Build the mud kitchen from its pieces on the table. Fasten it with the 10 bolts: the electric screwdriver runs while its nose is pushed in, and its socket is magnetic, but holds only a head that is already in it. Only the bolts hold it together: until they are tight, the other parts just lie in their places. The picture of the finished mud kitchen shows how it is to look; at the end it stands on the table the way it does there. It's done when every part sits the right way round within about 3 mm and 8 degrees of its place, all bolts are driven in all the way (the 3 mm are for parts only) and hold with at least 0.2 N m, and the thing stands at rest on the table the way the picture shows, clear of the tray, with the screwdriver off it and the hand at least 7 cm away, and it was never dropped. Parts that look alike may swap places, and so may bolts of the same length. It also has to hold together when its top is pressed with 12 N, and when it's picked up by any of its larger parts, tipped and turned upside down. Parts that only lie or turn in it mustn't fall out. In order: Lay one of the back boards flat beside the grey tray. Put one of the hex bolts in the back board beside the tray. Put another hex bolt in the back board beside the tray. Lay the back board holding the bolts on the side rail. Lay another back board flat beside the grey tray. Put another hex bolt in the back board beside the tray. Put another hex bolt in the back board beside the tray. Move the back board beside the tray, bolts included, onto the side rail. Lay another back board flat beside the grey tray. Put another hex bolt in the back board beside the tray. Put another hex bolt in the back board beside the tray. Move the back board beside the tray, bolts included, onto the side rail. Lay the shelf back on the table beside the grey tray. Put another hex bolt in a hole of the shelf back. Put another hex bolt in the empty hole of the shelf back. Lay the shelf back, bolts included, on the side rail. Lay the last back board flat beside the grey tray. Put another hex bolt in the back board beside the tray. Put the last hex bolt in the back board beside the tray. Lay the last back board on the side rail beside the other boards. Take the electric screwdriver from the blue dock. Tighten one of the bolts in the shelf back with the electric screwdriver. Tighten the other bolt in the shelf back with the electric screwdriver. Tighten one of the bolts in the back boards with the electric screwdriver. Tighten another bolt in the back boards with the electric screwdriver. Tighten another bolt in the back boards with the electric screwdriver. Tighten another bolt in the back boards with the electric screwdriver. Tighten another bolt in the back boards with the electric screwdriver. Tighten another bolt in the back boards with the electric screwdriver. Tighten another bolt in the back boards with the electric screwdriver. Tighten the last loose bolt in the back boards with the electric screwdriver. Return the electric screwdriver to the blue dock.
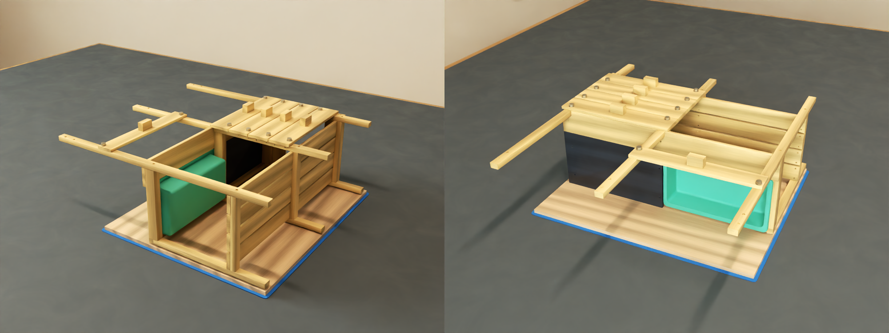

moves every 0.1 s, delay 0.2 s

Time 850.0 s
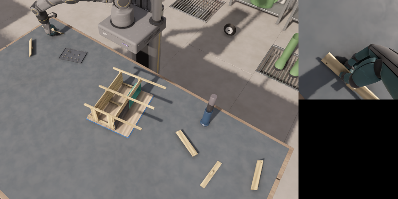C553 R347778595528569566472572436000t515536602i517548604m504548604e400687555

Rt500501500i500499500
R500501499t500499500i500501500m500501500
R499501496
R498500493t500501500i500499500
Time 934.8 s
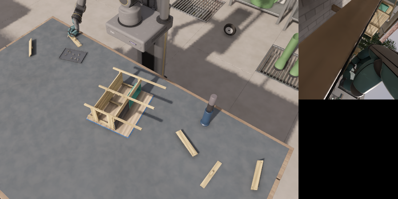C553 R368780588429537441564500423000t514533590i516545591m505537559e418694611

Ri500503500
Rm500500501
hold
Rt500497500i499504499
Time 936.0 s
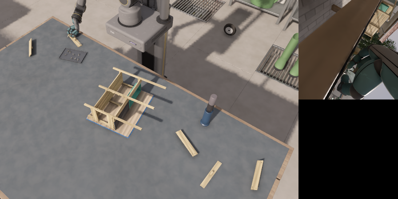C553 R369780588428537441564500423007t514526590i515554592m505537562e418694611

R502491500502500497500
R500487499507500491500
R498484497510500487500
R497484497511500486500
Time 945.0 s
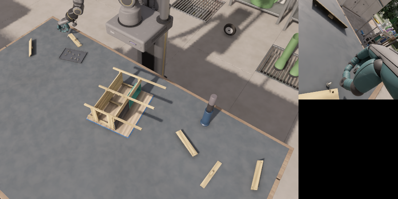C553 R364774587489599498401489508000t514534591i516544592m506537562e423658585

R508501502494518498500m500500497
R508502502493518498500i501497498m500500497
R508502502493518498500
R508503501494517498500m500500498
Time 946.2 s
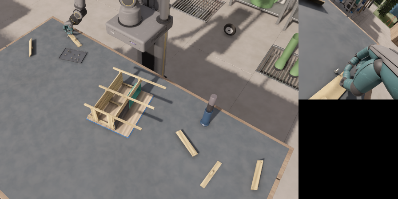C553 R371780588490598485416500554000t514534590i517543592m506537556e421659579

hold
hold
hold
hold
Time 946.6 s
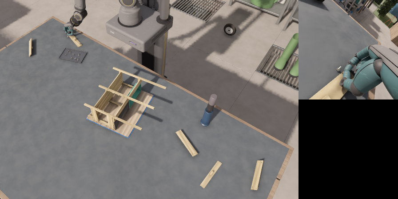C553 R371782588490598485416500554000t514534590i517543592m506537556e420662579

hold
R499499499
R498499498
R497499496
R496500496
R497500496
R498500496
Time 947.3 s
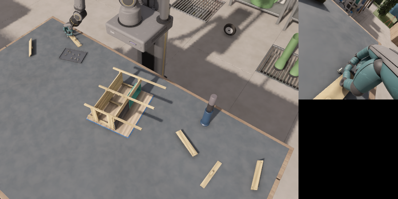C553 R370782588490598485416500554000t514534590i517543592m506537556e420661578

R498499495
R498500495
R498500496
R498500497
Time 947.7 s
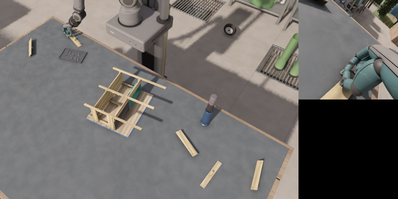C553 R369782586490598485416500554000t514534590i517543592m506537556e419662577

R498498498
R499495499
R501493500
R502492501
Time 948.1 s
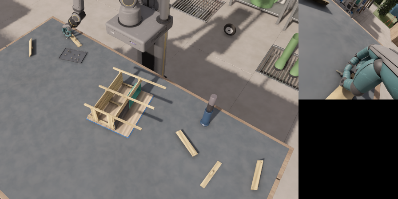C553 R369782585490598485416500554000t514534590i517543592m506537556e419662576

R504489502i500498498
R508486504t500499499i499502499m500500502
R510485505t500495500i499507500m499500505
Rt500493500i499508500m500500503
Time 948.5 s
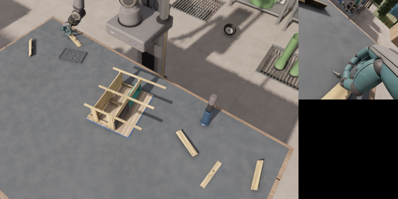C553 R370778586490598485416500554000t514534590i516543592m506537556e421659576

R503496501t500494501m500500502
Rm500500502
hold
Rm500500502
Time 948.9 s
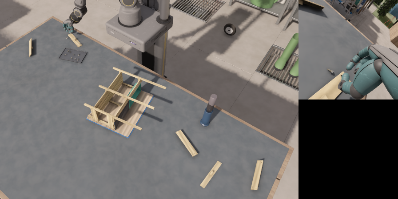C553 R372775587490598485416500554003t514528590i515551591m506537560e424656577

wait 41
R500501499
R502503498500500499500
R504507497500499498500e496504488
R507509496500499497500e495506475
R507509496501499497500e495508463
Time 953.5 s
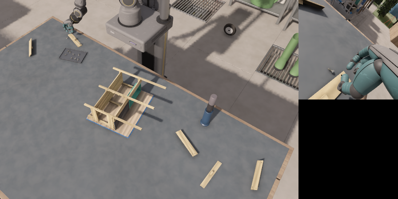C553 R372776587491598485416500554005t514527591i515552591m506536562e424656577

R506506498502499497500e498509457
R503501500504499498500e501510453
R500495501505499498500e505509454
R497491501505500499500e508508459
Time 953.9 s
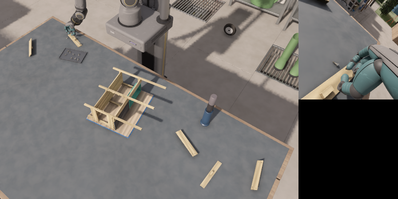C553 R375779586494599486415503553005t514527591i515552591m506536562e423659566

R495490501504500501500e509506469
R496493501
hold
hold
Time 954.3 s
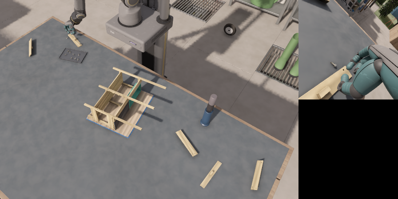C553 R375777586496599491415501552005t514527591i515552591m506536562e425661551

hold
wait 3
R499502499
R498504498
R495507497
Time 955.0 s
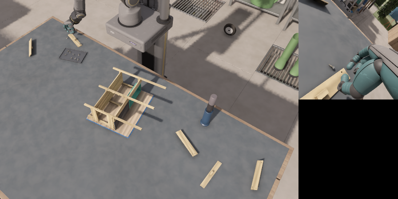C553 R374776586495600492415500552005t514527591i515552591m506536562e426662550

R493508496
R493508496
R495506496
R498504498
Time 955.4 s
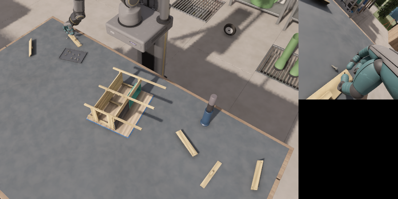C553 R373777586495600492415500552005t514527591i515552591m506536562e425664549

hold
hold
hold
hold
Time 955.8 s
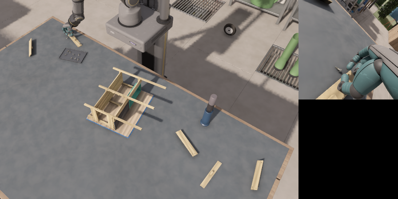C553 R371780585495600492415500552005t514527591i515552591m506536562e424666548

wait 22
R499500499
R497502498
R494504496
R493506495
R493507496
R495506497
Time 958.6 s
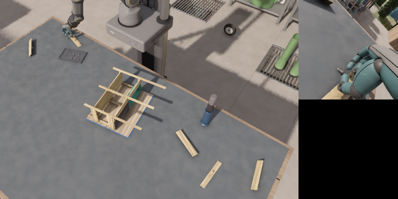C553 R370780584495600492415500552005t514527591i515552591m506536562e423666548

R498506499
R500504500
R500503500
R500502500
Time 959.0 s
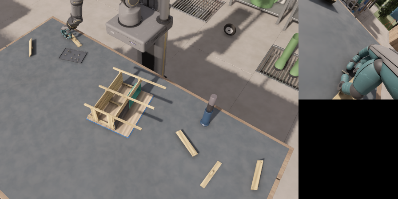C553 R369783583495600492414500552005t514527591i515552591m506536562e422669547

R500502500
hold
hold
hold
hold
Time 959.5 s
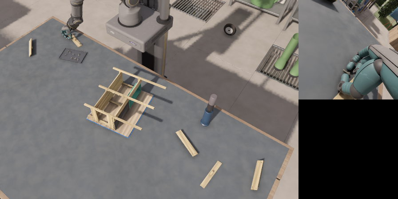C553 R369784583495600492415500552004t514527590i515552591m506536562e422670547

hold
hold
R500501500
R500502500
Rt501500500
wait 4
Rt500501501i500499501
Rt500501500i500498500
Rt500504499i500496499m500500498
Rt501506497i501494497m500500497
Ri501495498
Rt500504499m500500497
Rt500503500i500498500m500500497
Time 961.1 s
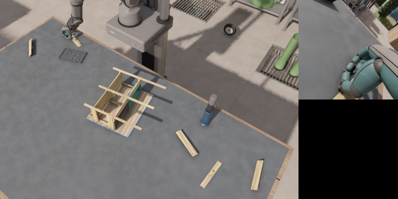C553 R369784583495600492415500552000t515531588i516547590m506536560e422670547

Ri500498500
Rt500503500i500497500m500500497
Rt500503499
R500500500t500504499i500496499m500500498
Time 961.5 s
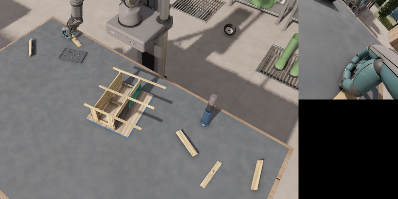C553 R369784583495600492415500552000t515533588i516546590m506536557e422670547

Rt500502500i500498500m500501498
Rm500501499
Rm500500501
Ri500498499
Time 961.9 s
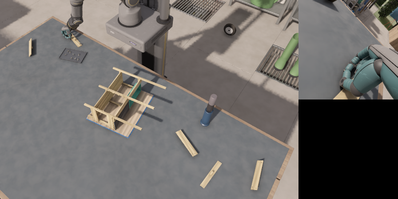C553 R369784583495600492415500552000t515534589i516545590m506537554e422670547

R500499500t500502499
R500496500
R500493500
R499490500
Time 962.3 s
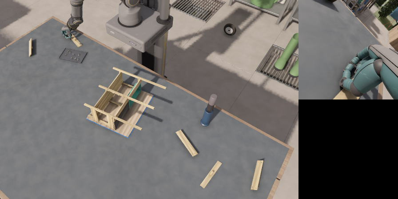C553 R369784583495600492415500552000t515534589i516545590m506537555e422670547

R499491500m500501499
hold
hold
hold
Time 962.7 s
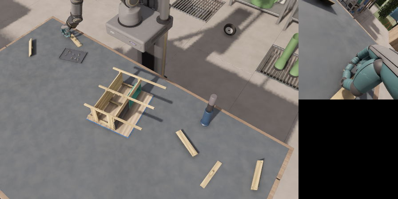C553 R369781583495600492415500552000t515534589i516545590m506537555e423667548

Rm500500501
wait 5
Ri500498500
hold
hold
R499499499500499500500e501501496
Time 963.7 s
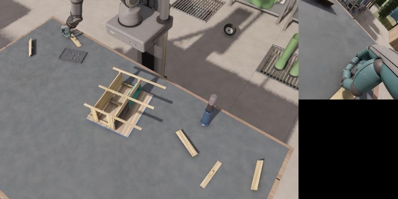C553 R369781583495600492415500552000t515534589i516545591m506538555e423667548

R499499499500496500500
R498498499500492500500
R497497500500487500500
R497495501500483500500
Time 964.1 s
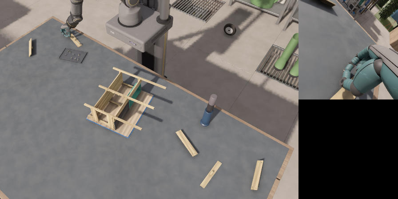C553 R368780583495600492413500549000t515534589i516545591m506538555e423667547

R497495501500480500500
R497495500500480500500
R497496499500480500500
R497497499500480500500
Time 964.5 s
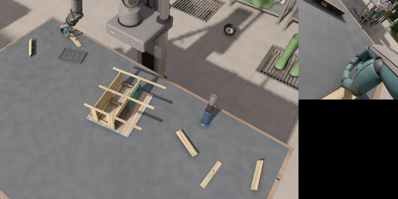C553 R367779583497600491404499529000t515534589i516545591m506538555e422665553

R497498500500479500500
R496498500500479500500
R496498499500480500500
R496498499499480500500
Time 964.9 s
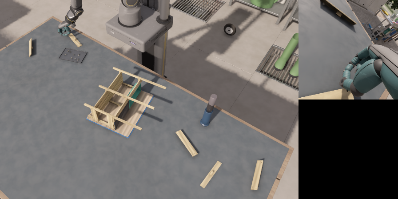C553 R366778583499600491400499504000t515534589i516545591m506538555e420664561

R496499500499480500500
R496499500500480499500
R496500500500480499500
R496500500500480500500
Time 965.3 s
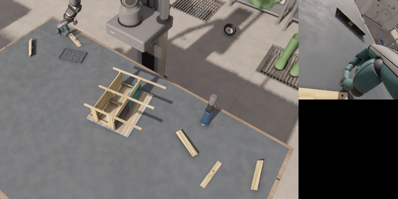C553 R365778583501600491402499478000t515534589i516544591m506538555e418664567

R496500501500479500500
R496500500500479500500
R497501500500480500500
R497501499499480500500
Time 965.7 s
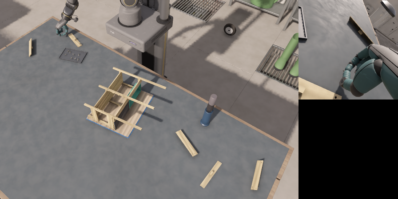C553 R363777583504600492412500453000t515534589i516544591m506538555e416667571

R497502499499480500500t501502499
R497503500500480500500
R497503500500480500500
R497503500500480500500
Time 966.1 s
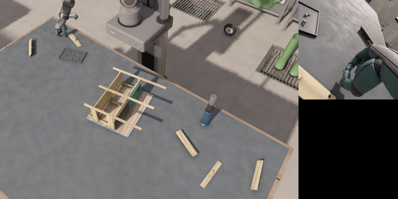C553 R362778583506600492424499435000t515534590i516544591m506538555e414671573

R496503499500480500500
R496503499500480500500
R497504499500482500500
R498505500500485500500
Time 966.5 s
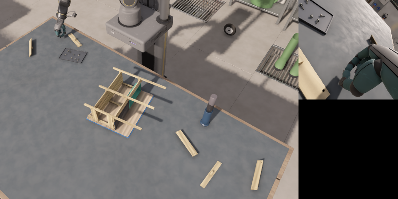C553 R360779583507600495446499416000t515534590i516544591m506538555e412676575

R498506500500490500500
R499506499500494500500
R499507499
R500505499
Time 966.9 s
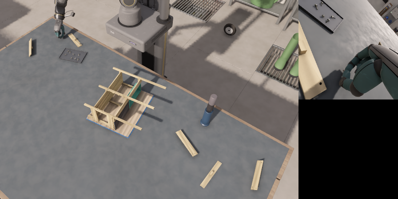C553 R359781583508600496462499408000t515534590i516544591m506538555e410682576

R500504499
hold
hold
R500500500
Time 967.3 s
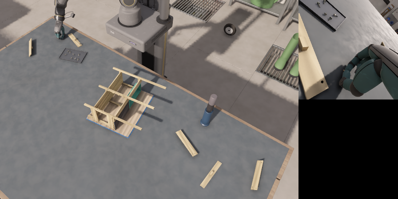C553 R359783583509600496463499407000t515534590i516544591m506538555e409684576

hold
hold
hold
hold
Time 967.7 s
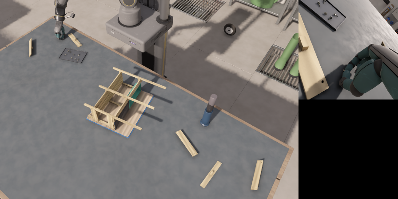C553 R359784583508600496463499407000t515534590i516544591m506538555e409684576

Rt500501500i500499500
Rt500499500i500501500
Rt500498500i500502500
Rt500497500i500503500
Rt500497500i500504500m500500502
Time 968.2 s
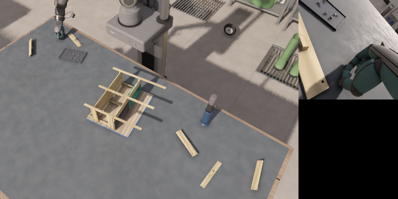C553 R359783583508600496463499407000t515534590i516544591m506538555e409684576

Ri499503500m500499504
Rt499498500i499502500m500499505
Rt499498501m500500504
R498499500
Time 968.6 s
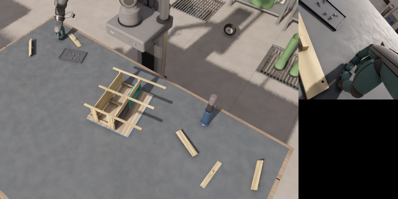C553 R359784583508600496463499407000t515531590i516548591m506538556e409684576

R497500501i500501500m499500502
hold
R500501500m500500501
R500501499m500500501
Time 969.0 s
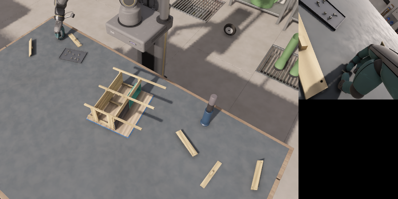C553 R359783583508600496463499407002t514529591i515549591m506537561e409684577

R500502499
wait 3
Rt501500501i500500501
hold
Rt500501501i500498501
Rt500502499i500498499
Rt501505498i501496498m500500498
Rt501506497i501494497m500500497
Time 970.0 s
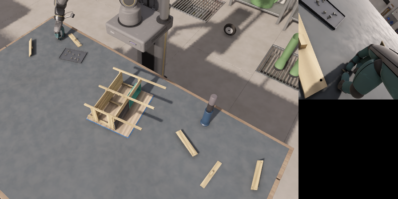C553 R359784583508600496463499407002t515529590i515550592m505537562e409685577

hold
Rt500504499m500500497
Rm500500497
Rt500501501i500500501
